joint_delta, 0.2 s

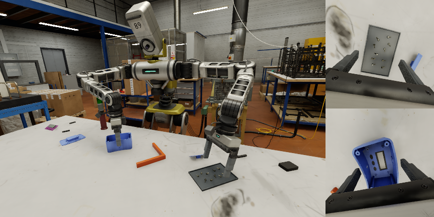R joints 85 21 -105 99 -97 74 -51, 403 -41 50, 0 0 -100, -76 -65 0, 104. L joints 86 78 -107 90 -81 57 -38, 432 439 52, 18 -18 -97, -70 -71 0, 105. Torso joints 376. Base. Camera 934 491 406, -86 -44 -28, -44 90 -5

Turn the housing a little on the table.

R500501500501500500500460 L500500500500500500500500
